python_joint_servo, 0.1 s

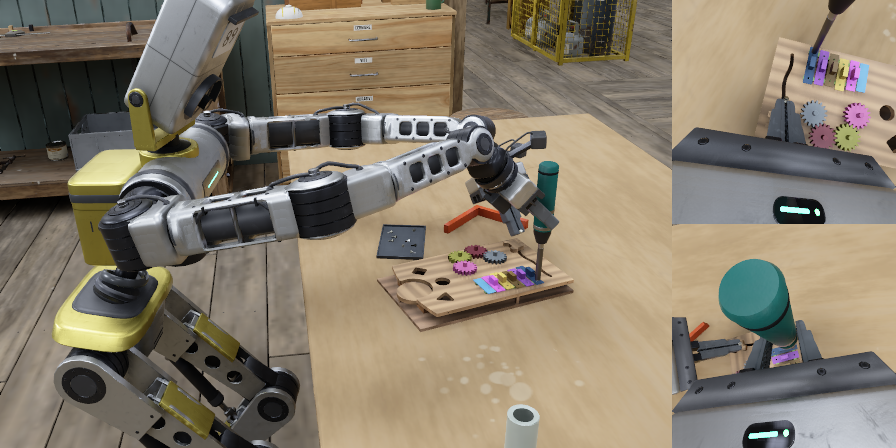R joints 103 11 -99 56 -98 52 -148, 695 -19 162, 66 24 -71, 34 -94 0, 33. L joints 87 22 -78 49 -80 64 -42, 671 102 79, 35 -50 -79, -88 -46 -10, 2. Torso joints 235. Base. Camera 447 -1137 691, -9 90 -43, 100 8 -4
right.servo_j([1.801, 0.185, -1.722, 0.976, -1.706, 0.908, -2.582])
right.gripper.move(0.033)
left.servo_j([1.510, 0.388, -1.354, 0.859, -1.396, 1.116, -0.726])
left.gripper.move(0.002)
torso.move(0.235)
base.move(0.000, 0.000, 0.000)

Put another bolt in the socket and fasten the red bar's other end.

right.servo_j([1.796, 0.176, -1.721, 0.961, -1.700, 0.911, -2.592])
right.gripper.move(0.001)
left.servo_j([1.454, 0.286, -1.281, 0.671, -1.341, 1.007, -0.801])
left.gripper.move(0.000)
